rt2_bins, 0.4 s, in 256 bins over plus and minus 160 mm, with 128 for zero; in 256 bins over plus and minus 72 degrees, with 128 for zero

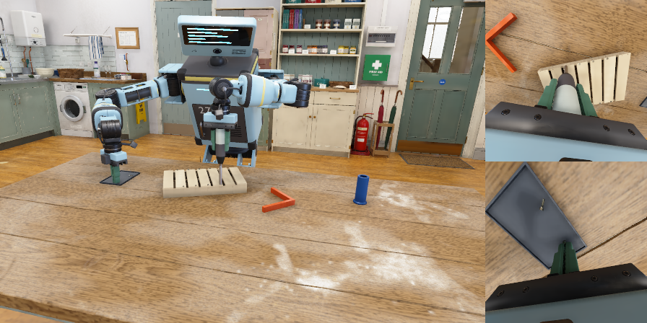R 567 -283 15, 0 0 -100, 39 92 0, 2. L 557 153 184, 0 -1 -100, 2 -100 1, 35. Base. Camera 1623 489 491, -93 -22 -31, -24 97 2

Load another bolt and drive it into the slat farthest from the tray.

0 128 128 131 128 128 128 255 128 128 128 128 128 128 196 128 128 128
